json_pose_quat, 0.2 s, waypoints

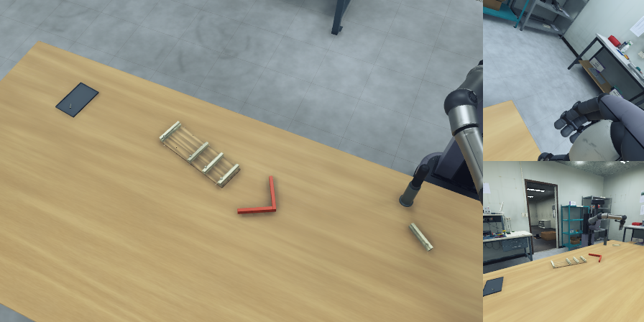R 493 4 203, -17 -3 -98, -38 92 4, 31, tips 12 17 104, 17 61 105, 4 61 105, -10 62 102. Base. Camera 1425 -380 1552, -47 -25 -85, -45 89 -1
{"arm": {"position": [0.493, 0.004, 0.203], "rotation": [0.088, 0.194, -0.977, -0.004], "gripper": 0.031, "thumb": [0.012, 0.017, 0.104], "index": [0.017, 0.061, 0.105], "middle": [0.004, 0.061, 0.105], "ring": [-0.010, 0.062, 0.102]}, "base": [0.000, 0.000, 0.000]}

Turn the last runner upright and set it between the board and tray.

{"arm": {"position": [0.486, 0.017, 0.192], "rotation": [0.053, 0.340, -0.939, 0.003], "ring": [-0.010, 0.061, 0.102]}}
